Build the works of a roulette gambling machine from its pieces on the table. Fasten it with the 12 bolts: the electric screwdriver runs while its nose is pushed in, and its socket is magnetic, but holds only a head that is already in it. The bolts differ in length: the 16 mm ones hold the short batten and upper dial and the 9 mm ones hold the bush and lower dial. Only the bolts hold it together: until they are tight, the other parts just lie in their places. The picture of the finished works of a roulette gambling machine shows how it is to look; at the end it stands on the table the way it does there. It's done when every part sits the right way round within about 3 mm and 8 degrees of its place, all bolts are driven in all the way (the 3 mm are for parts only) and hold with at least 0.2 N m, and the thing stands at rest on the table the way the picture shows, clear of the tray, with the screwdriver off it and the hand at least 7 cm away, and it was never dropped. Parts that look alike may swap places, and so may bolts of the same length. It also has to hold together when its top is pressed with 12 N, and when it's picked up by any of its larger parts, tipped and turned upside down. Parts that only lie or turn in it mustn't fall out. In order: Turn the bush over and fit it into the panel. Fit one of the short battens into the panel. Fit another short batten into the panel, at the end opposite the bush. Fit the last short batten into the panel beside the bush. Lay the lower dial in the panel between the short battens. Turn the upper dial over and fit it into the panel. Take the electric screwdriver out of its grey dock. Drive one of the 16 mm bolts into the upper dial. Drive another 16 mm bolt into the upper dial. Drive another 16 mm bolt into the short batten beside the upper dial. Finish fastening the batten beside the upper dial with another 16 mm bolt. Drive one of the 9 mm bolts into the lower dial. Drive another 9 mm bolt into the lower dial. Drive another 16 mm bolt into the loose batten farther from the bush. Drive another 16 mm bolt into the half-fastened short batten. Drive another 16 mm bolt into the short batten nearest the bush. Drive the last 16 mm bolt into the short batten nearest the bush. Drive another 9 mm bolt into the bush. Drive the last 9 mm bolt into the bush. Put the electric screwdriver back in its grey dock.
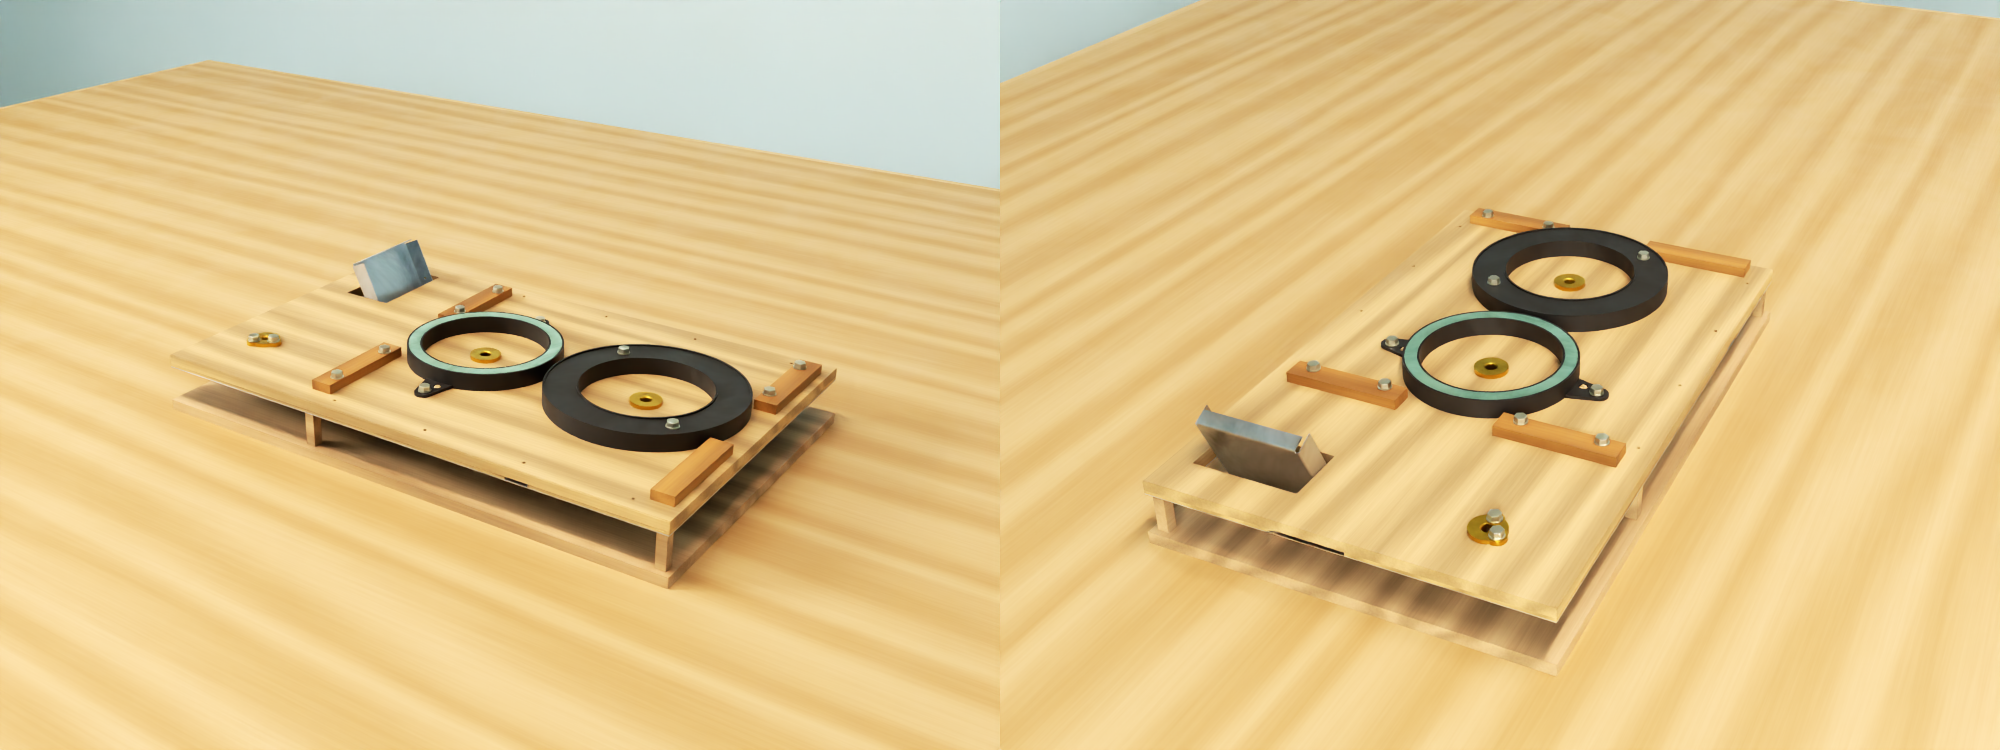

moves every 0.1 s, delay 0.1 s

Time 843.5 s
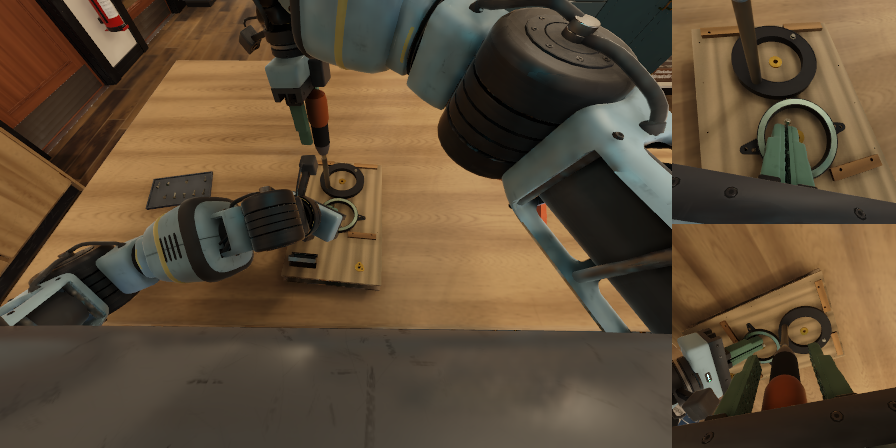C559 R491575344513599489528507596052e539530297 L500609323534575557586500449002e408591279

hold
hold
hold
hold
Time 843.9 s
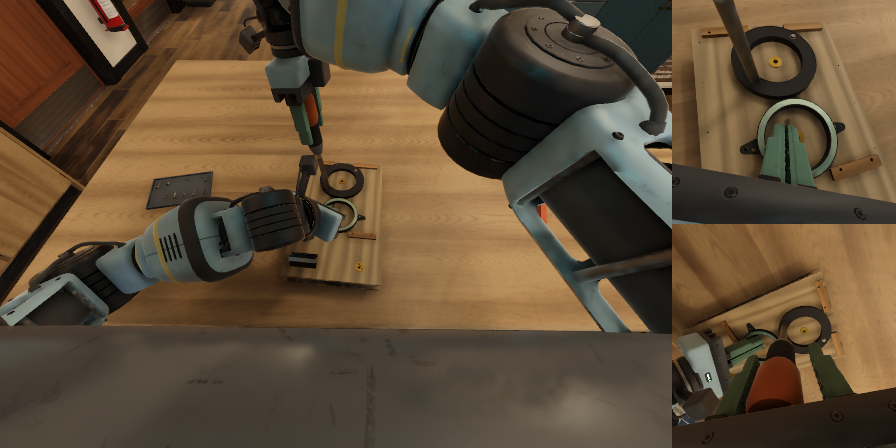C559 R491575344513599489528507596052e539530297 L500609323534575557586500449002e408591279

hold
hold
hold
R501501502500500501500
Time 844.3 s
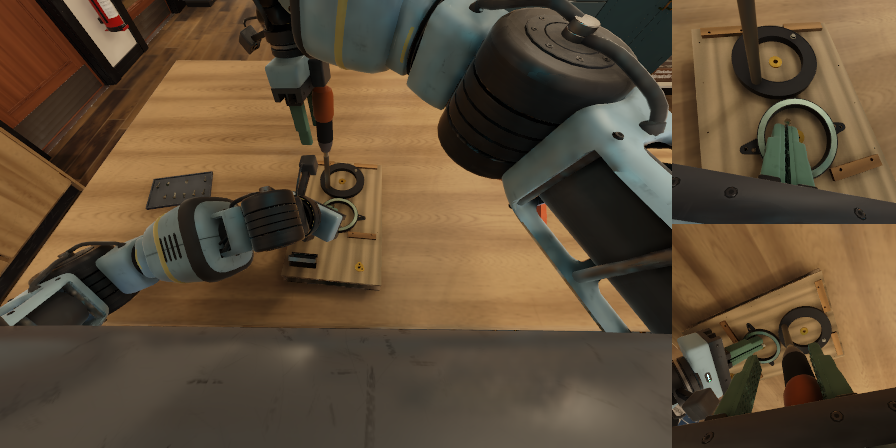C559 R491575344513599489528507596052e539530297 L500609323534575557586500449002e408591279

R503501502499501502500
R504501501498501503500
R504501501498500503500
R504500502499500503500
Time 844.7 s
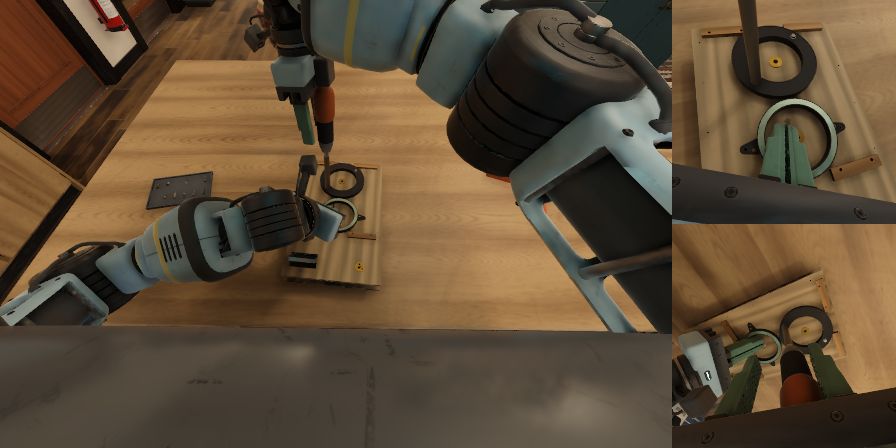C559 R493575344508599487528511595052e543531298 L500609323534575557586500449002e408591279

R504501502499501503500
R505502502498501503500
R505502502498500503500
R504502502498500503500
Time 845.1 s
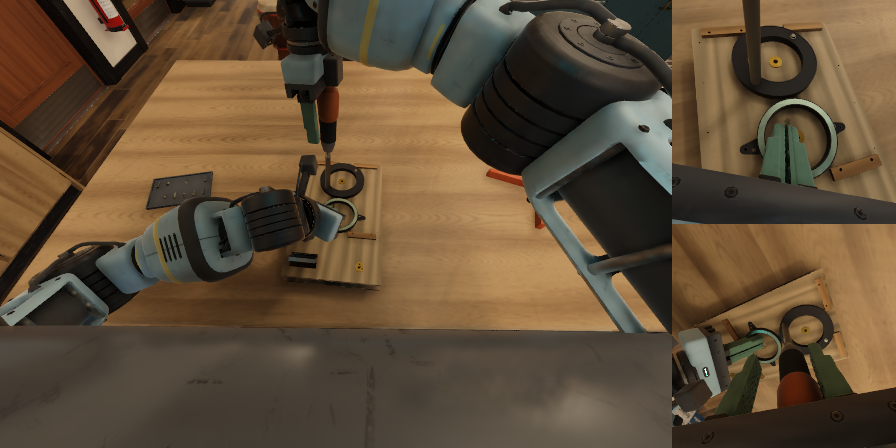C559 R495575344504599485529513595052e547531299 L500609323534575557586500449002e408591279

R504502503498501502500
R504502503499501502500
R504501502499500503500
R503500502499500503500
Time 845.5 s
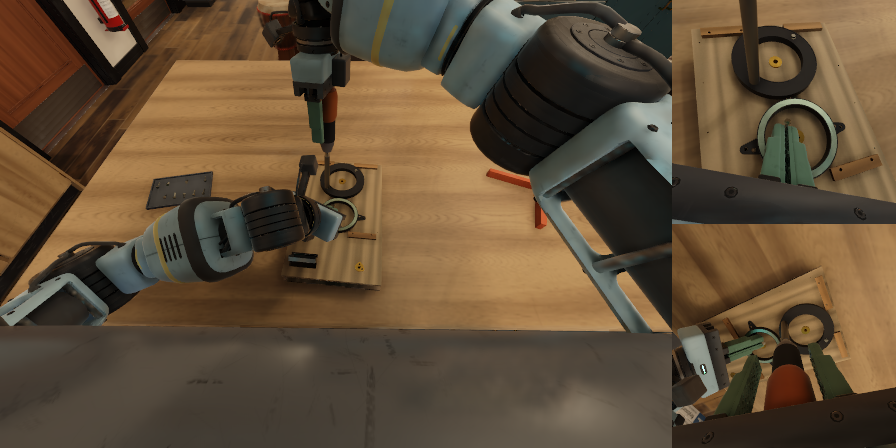C559 R497575345499599483529517594052e550532300 L500609323534575557586500449002e408591279

hold
hold
R500501501499500500460
R500501502499500500460
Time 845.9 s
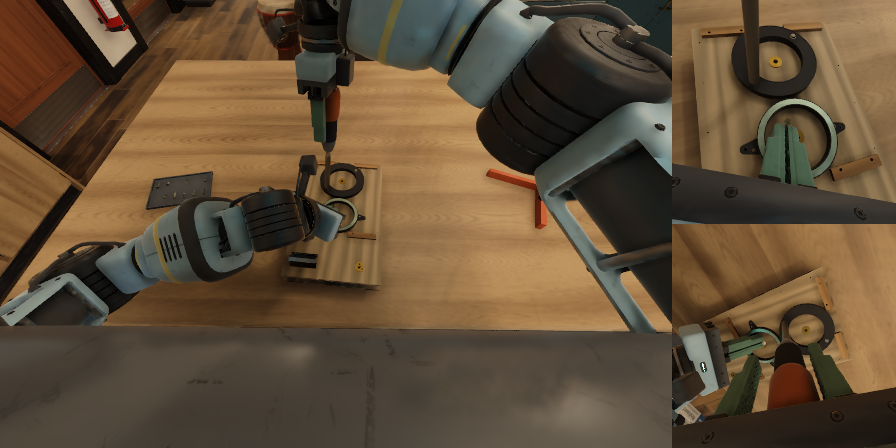C559 R497575345499598482529517594048e551533300 L500609323534575557586500449002e408591279

R500501502500500500460
R499502502501500500466
hold
hold
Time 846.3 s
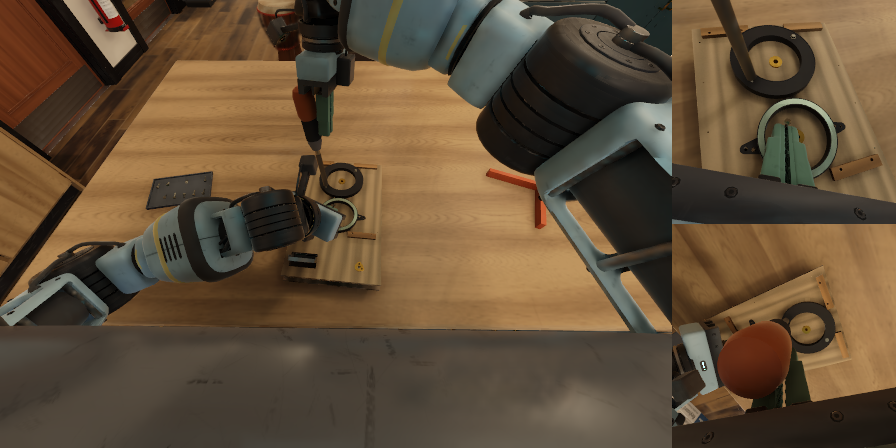C559 R497575345499598483528517594000e551533300 L499609323534575557586500449002e408591279

hold
L500501501500500500500
hold
hold
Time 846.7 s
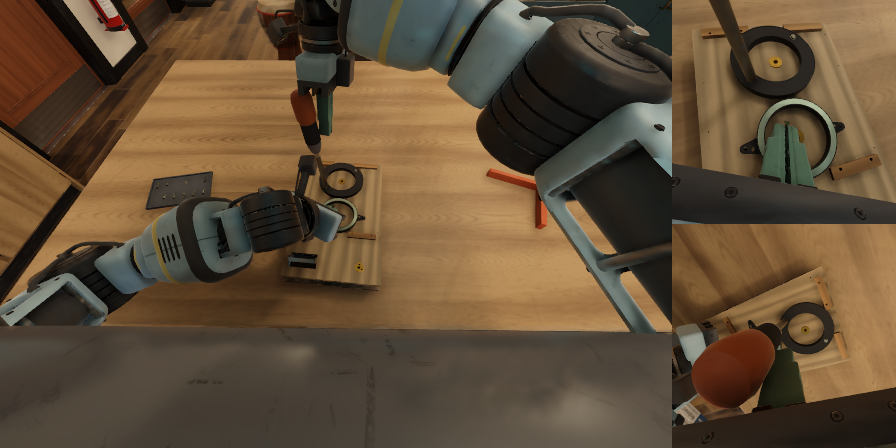C559 R497575345499598482529517594000e551533300 L499609323534575557586500449002e408590278

hold
hold
hold
hold
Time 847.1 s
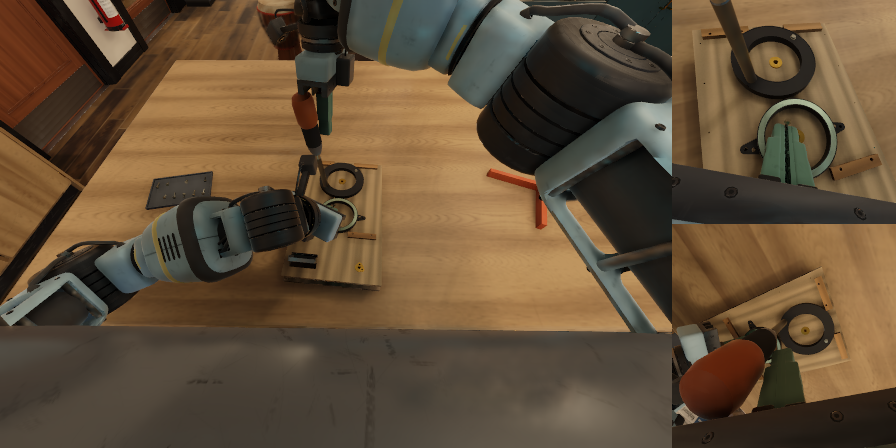C559 R497575345499599483529517594000e551532300 L499609323534575557586500449002e408590278

hold
hold
hold
hold
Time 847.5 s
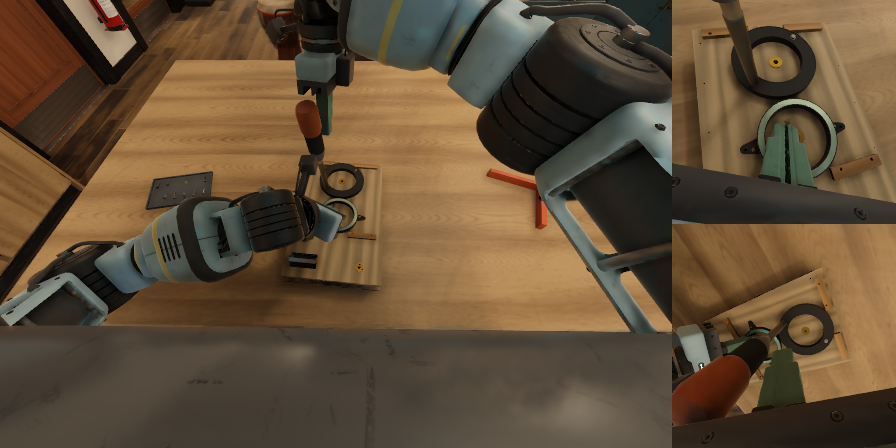C559 R497575345499598483529517594000e551532300 L499609323534575557586500449002e408590278

hold
hold
hold
hold
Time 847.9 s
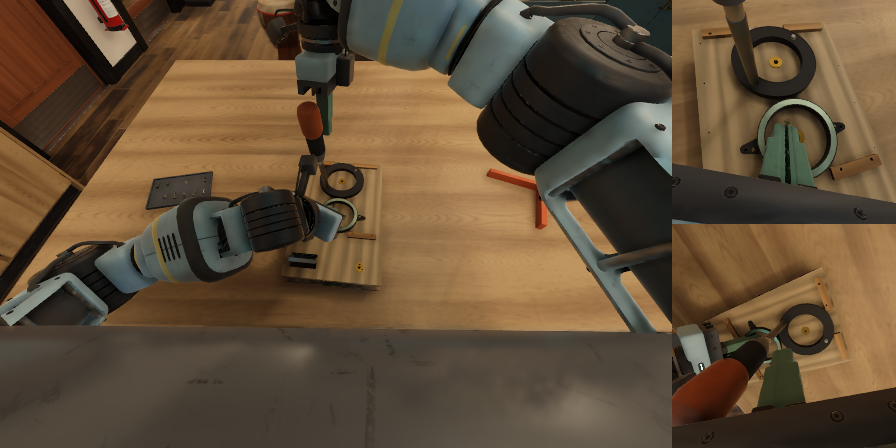C559 R497575345499598483529517594000e551532300 L499609323534575557586500449002e408590278

hold
hold
hold
hold
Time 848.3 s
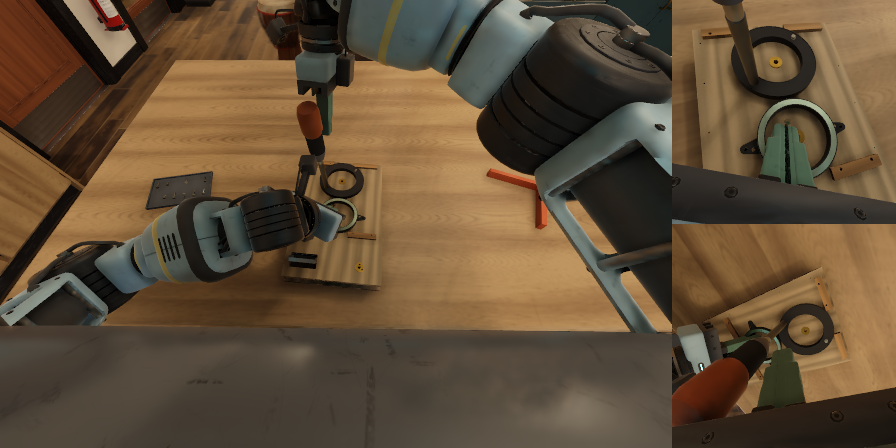C559 R497575345499598483529517594000e551532300 L499609323534575557586500449002e408590278

hold
hold
hold
hold
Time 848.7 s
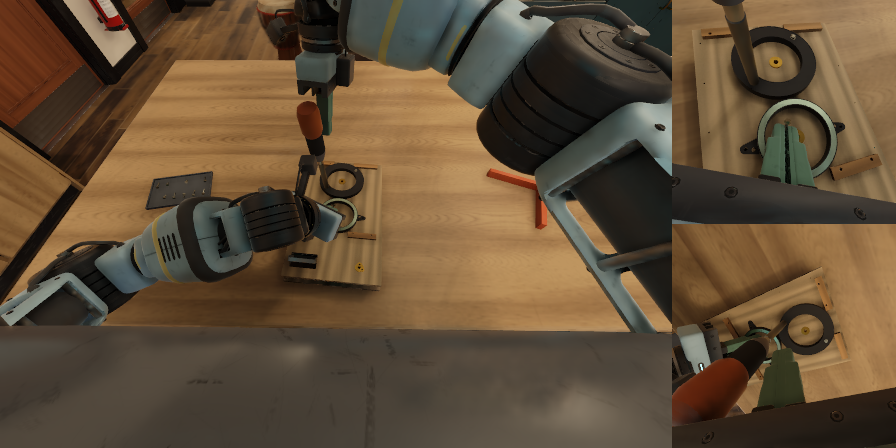C559 R497575345499598483529517594000e551532300 L499609323534575557586500449002e408590278

hold
hold
hold
hold
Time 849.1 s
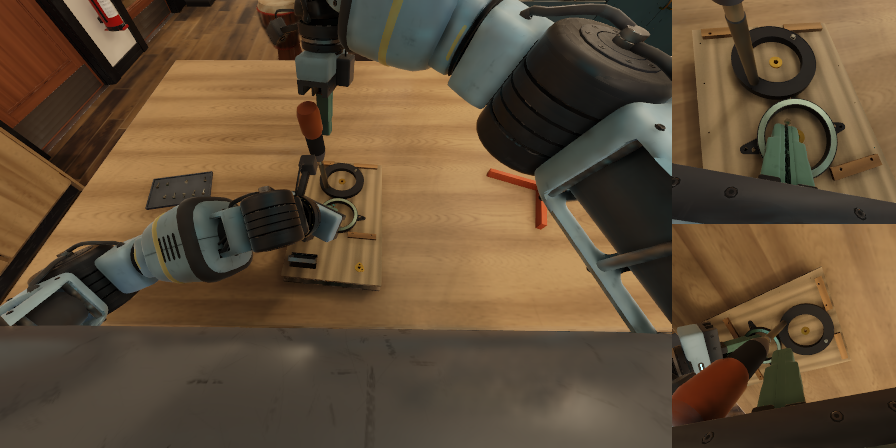C559 R497575345499598483529517594000e551532300 L499609323534575557586500449002e408590278

hold
hold
hold
hold
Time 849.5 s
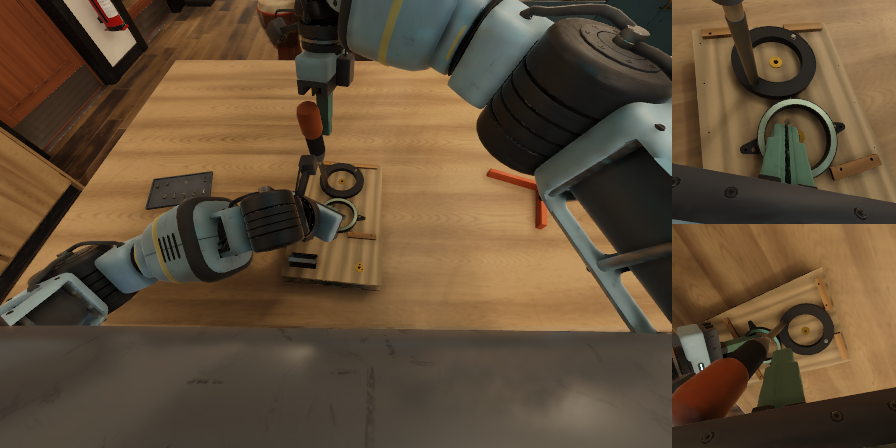C559 R497575345499598483529517594000e551532300 L499609323534575557586500449002e408590278

hold
hold
hold
hold
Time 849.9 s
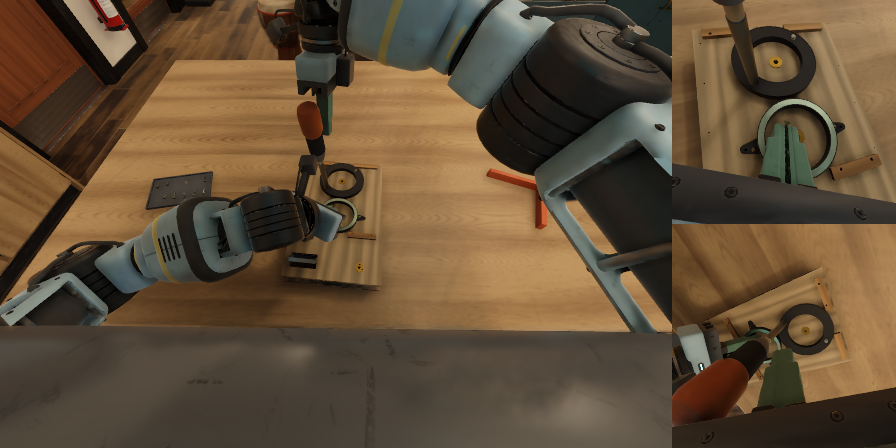C559 R497575345499598483529517594000e551532300 L499609323534575557586500449002e408590278

hold
hold
hold
hold
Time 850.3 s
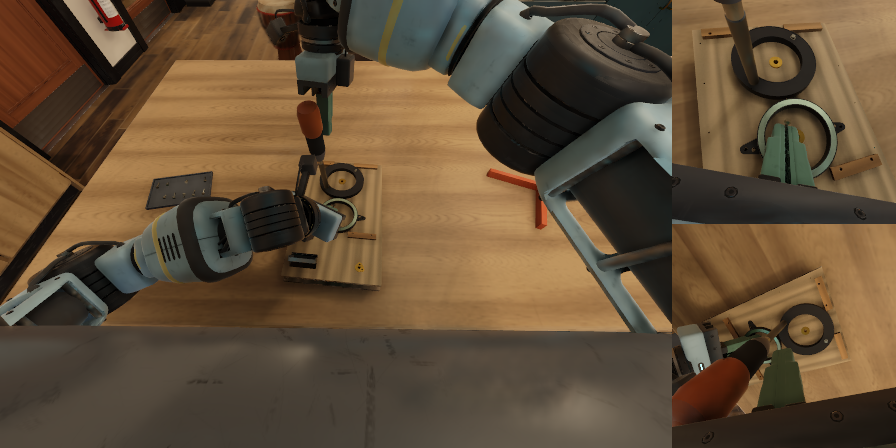C559 R497575345499598483529517594000e551532300 L499609323534575557586500449002e408590278

hold
hold
hold
hold
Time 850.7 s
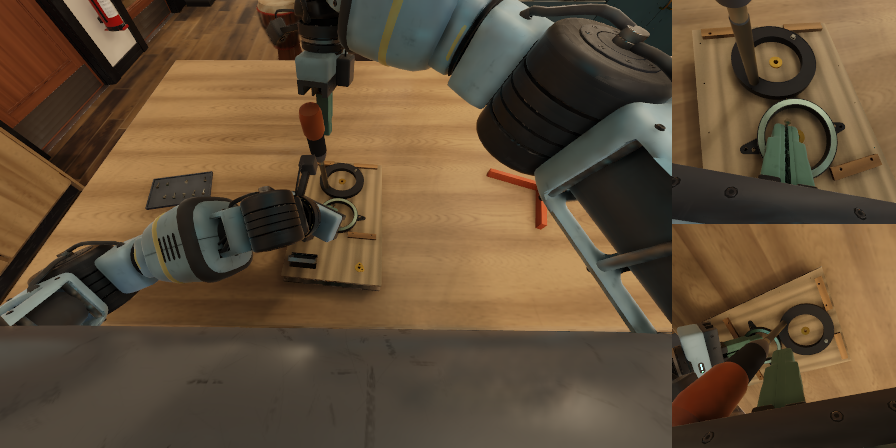C559 R497575345499598483529517594000e551532300 L499609323534575557586500449002e408590278

hold
hold
hold
hold
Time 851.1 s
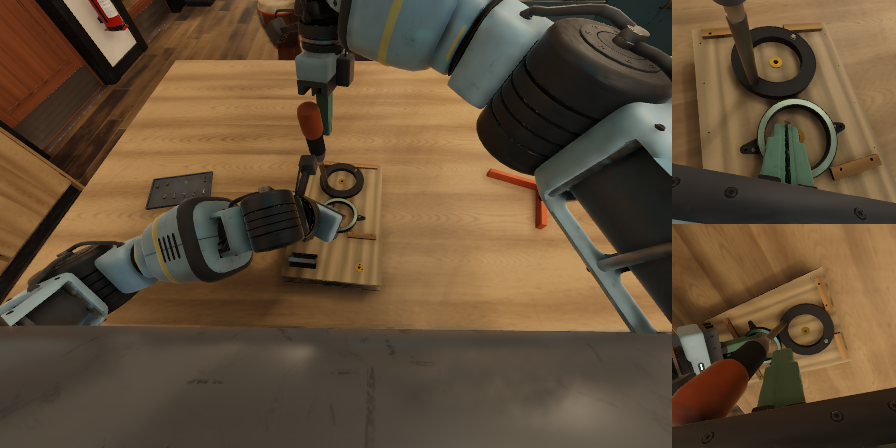C559 R497575345499598483529517594000e551532300 L499609323534575557586500449002e408590278

hold
hold
hold
hold
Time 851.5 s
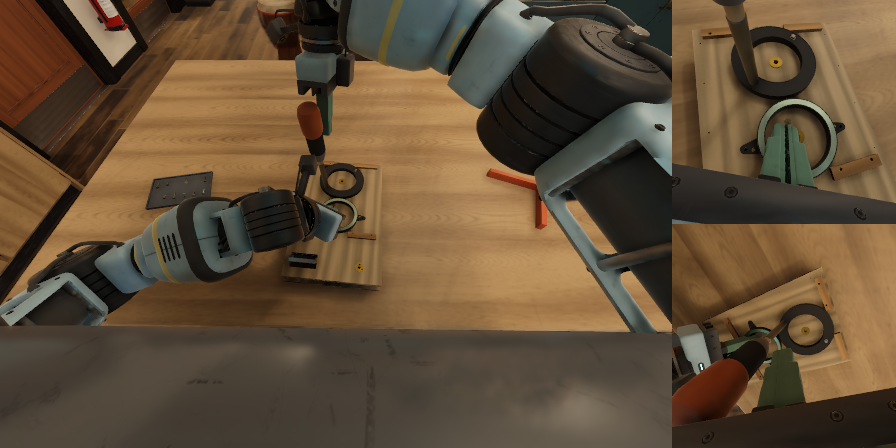C559 R497575345499598483529517594000e551532300 L499609323534575557586500449002e408590278

hold
hold
hold
hold
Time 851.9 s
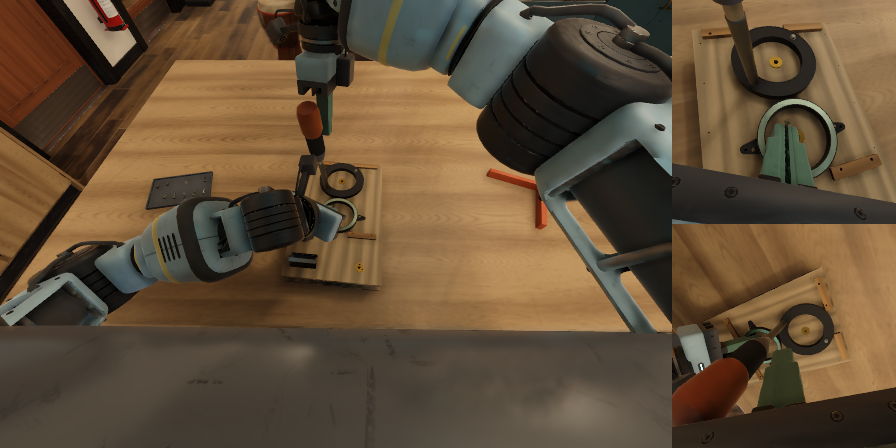C559 R497575345499598483529517594000e551532300 L499609323534575557586500449002e408590278

hold
hold
hold
hold
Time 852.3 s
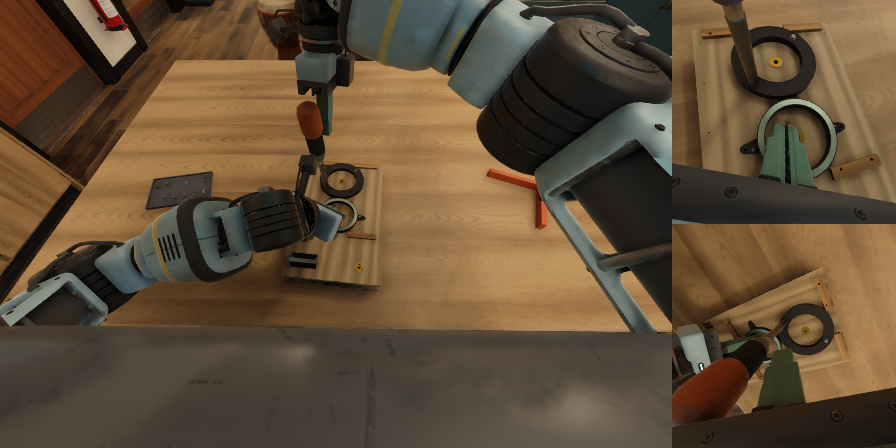C559 R497575345499598483529517594000e551532300 L499609323534575557586500449002e408590278

hold
hold
hold
hold
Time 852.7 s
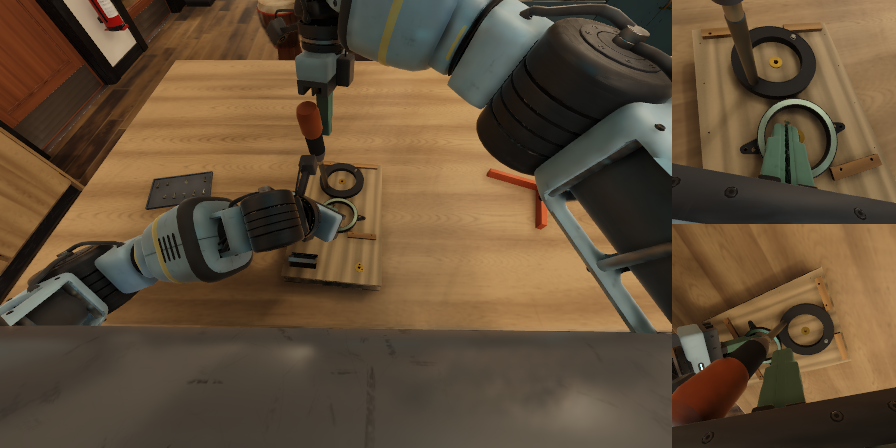C559 R497575345499598483529517594000e551532300 L499609323534575557586500449002e408590278

hold
hold
hold
hold
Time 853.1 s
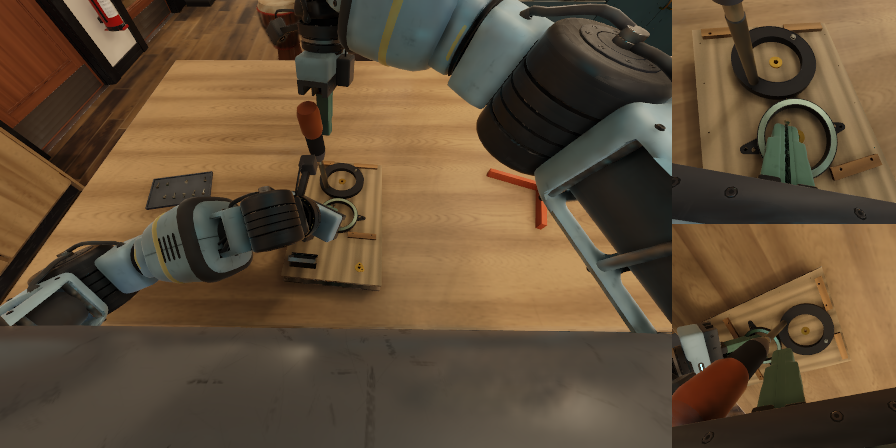C559 R497575345499598483529517594000e551532300 L499609323534575557586500449002e408590278

hold
hold
hold
hold
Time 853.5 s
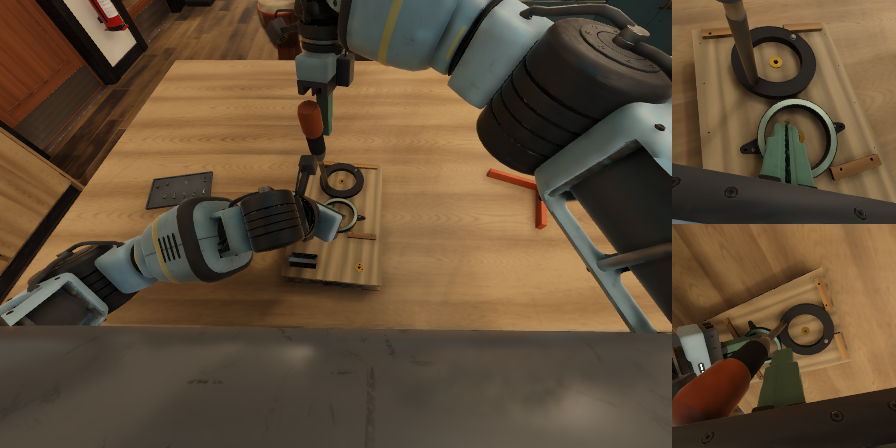C559 R497575345499598483529517594000e551532300 L499609323534575557586500449002e408590278

hold
hold
hold
hold
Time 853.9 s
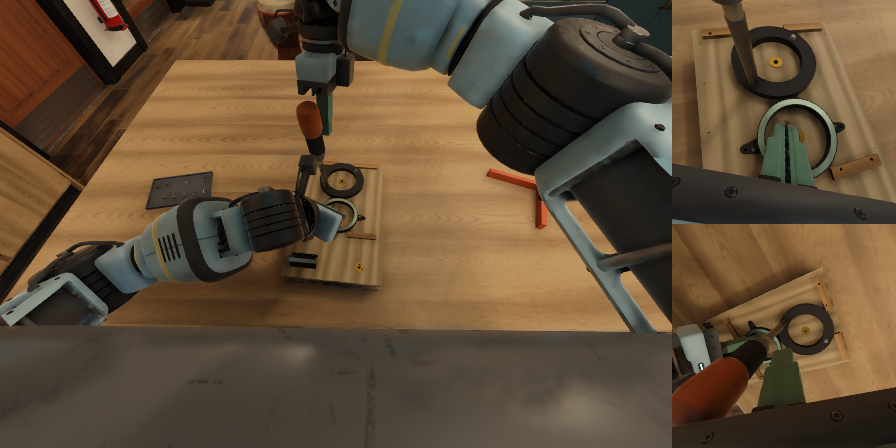C559 R497575345499598483529517594000e551532300 L499609323534575557586500449002e408590278

hold
hold
hold
hold
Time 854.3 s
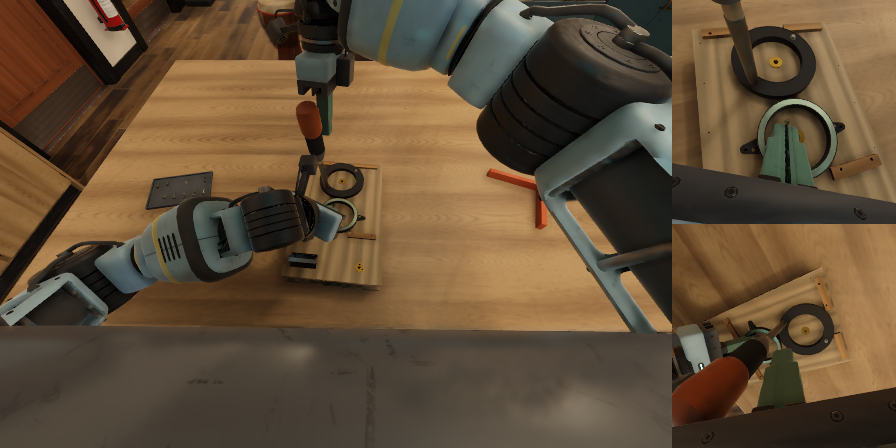C559 R497575345499598483529517594000e551532300 L499609323534575557586500449002e408590278

hold
hold
hold
hold
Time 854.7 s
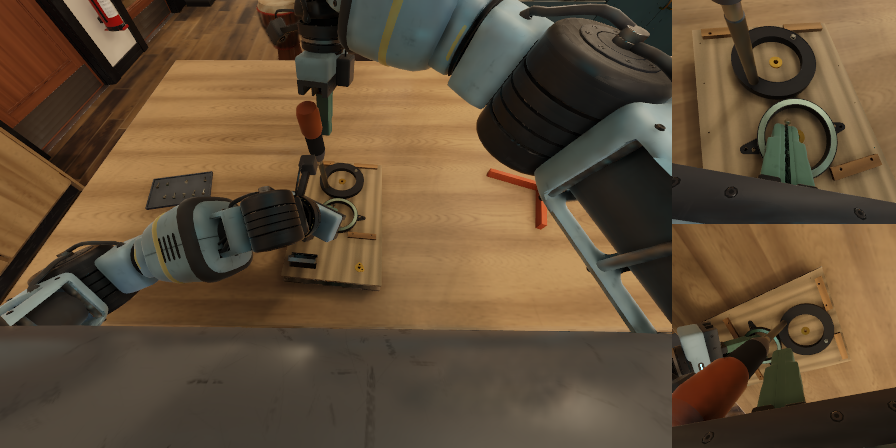C559 R497575345499598483529517594000e551532300 L499609323534575557586500449002e408590278

hold
hold
hold
hold
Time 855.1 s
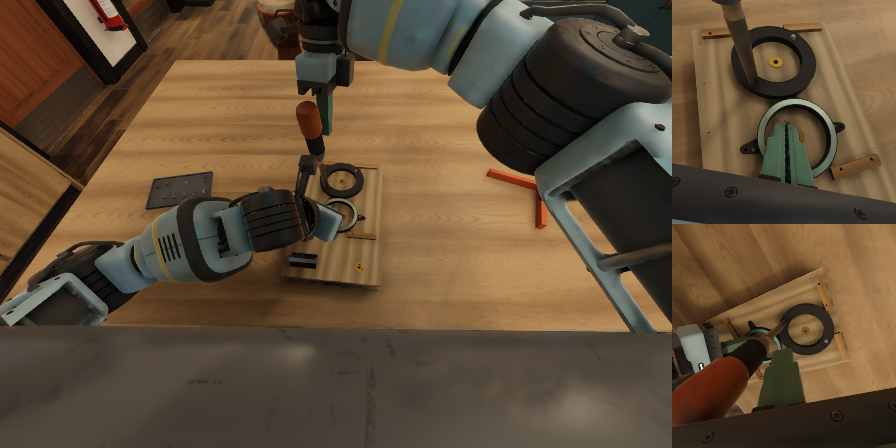C559 R497575345499598483529517594000e551532300 L499609323534575557586500449002e408590278

hold
hold
hold
hold
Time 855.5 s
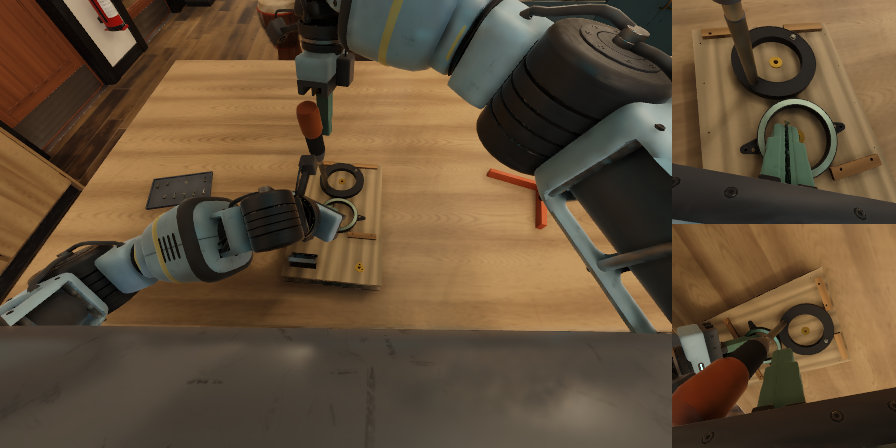C559 R497575345499598483529517594000e551532300 L499609323534575557586500449002e408590278

hold
hold
hold
hold
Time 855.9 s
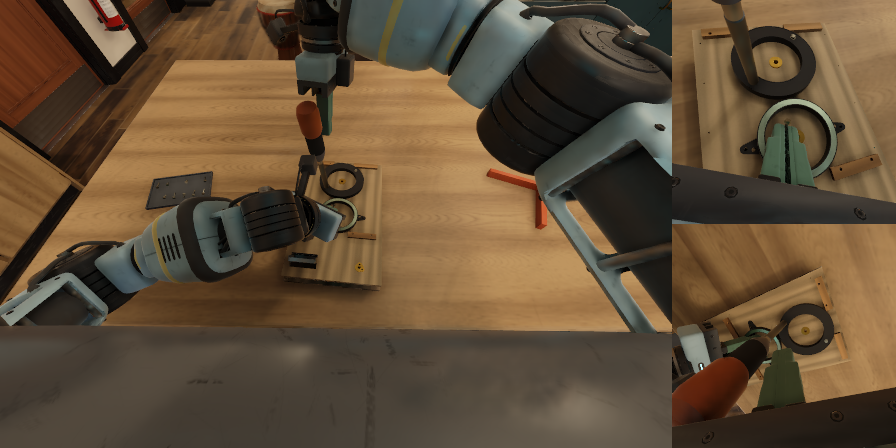C559 R497575345499598483529517594000e551532300 L499609323534575557586500449002e408590278

hold
hold
hold
hold
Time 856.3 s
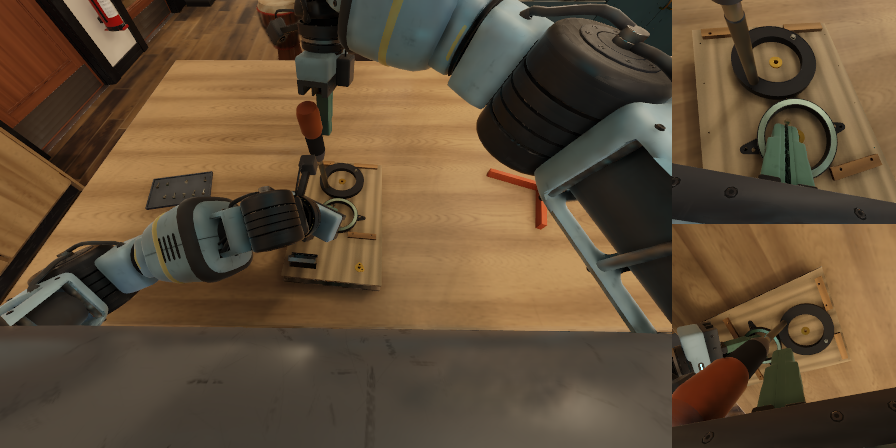C559 R497575345499598483529517594000e551532300 L499609323534575557586500449002e408590278

hold
hold
hold
hold
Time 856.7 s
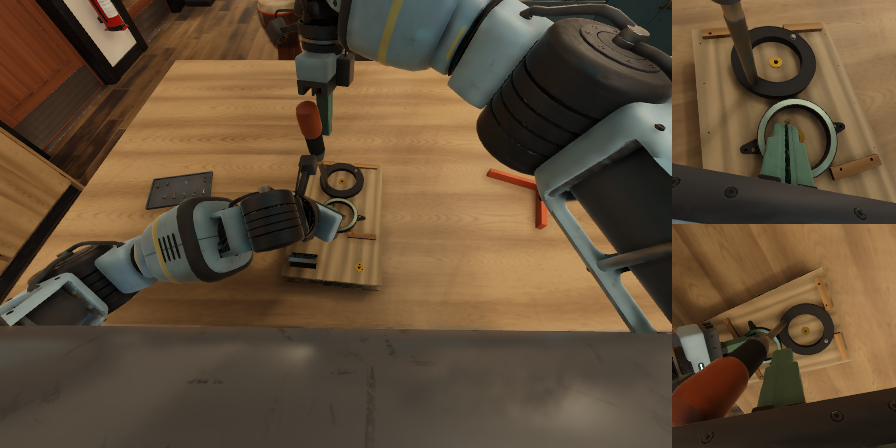C559 R497575345499598483529517594000e551532300 L499609323534575557586500449002e408590278

hold
hold
hold
hold
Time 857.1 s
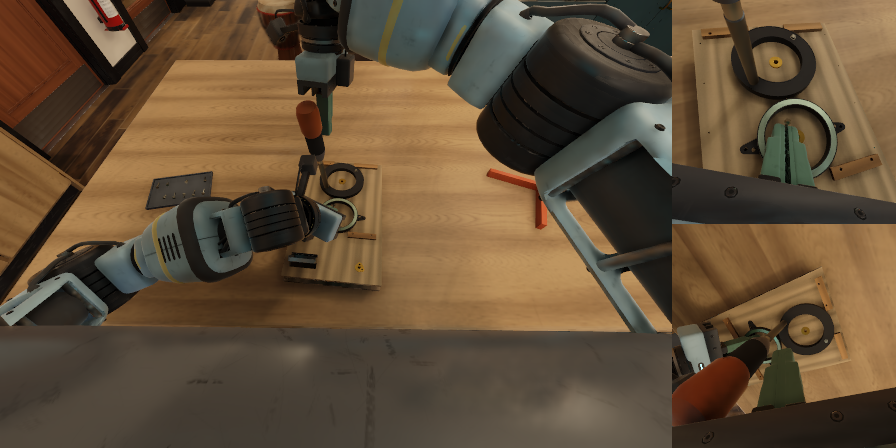C559 R497575345499598483529517594000e551532300 L500609323534575557586500449002e408590278

hold
hold
hold
hold
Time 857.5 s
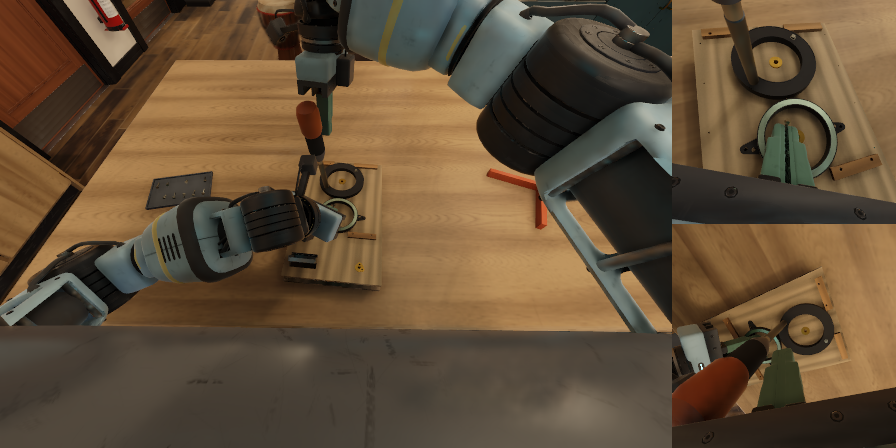C559 R497575345499598483529517594000e551532300 L500609323534575557586500449002e408590278

R500497500
R501492500
R500485500
R500479500
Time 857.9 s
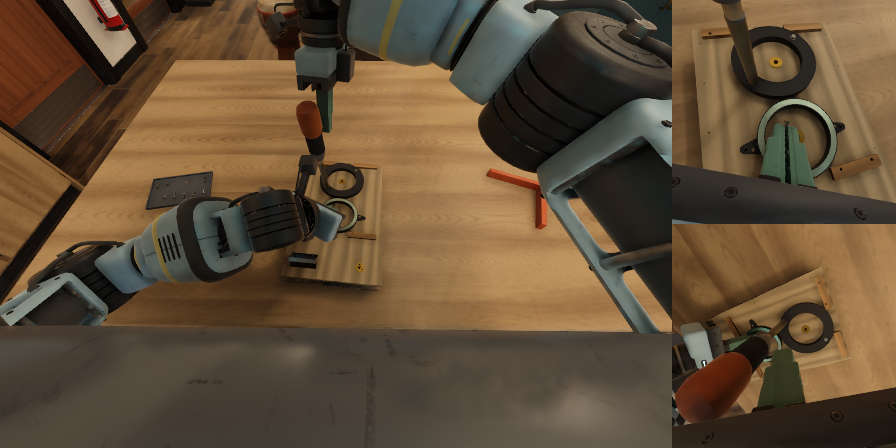C559 R497570344499598483529517594000e551531299 L500609323534575557586500449002e408590278

R500475500
R501474501
R502473500
R503473498e496480495
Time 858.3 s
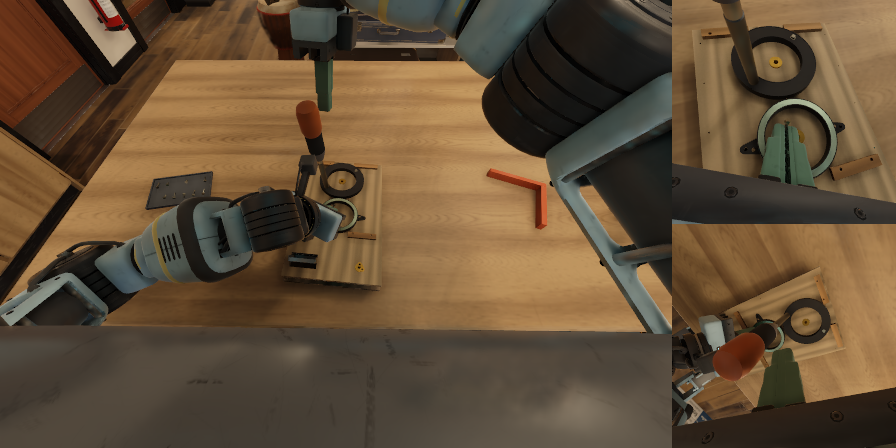C559 R497560344499598483529517594000e548524298 L500609323534575557586500449002e408590278

R501475497501500499500 Le501501500
R498478496503500499540
R493484491507499498540e508483497
R491494486510499496540 Le500501499
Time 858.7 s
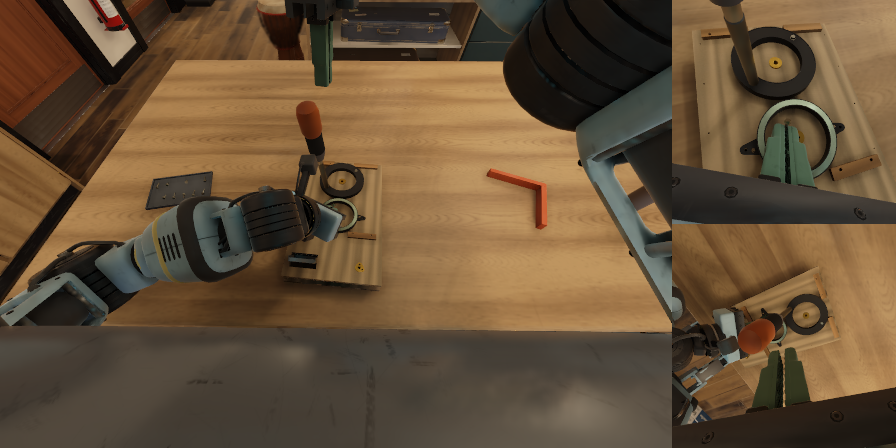C559 R496551342501599488528511595019e549516296 L500609323534574557586500449002e408591279

R490497483512500495540
R490498483513500495540
R493502487510499496532
R496500492506499498500
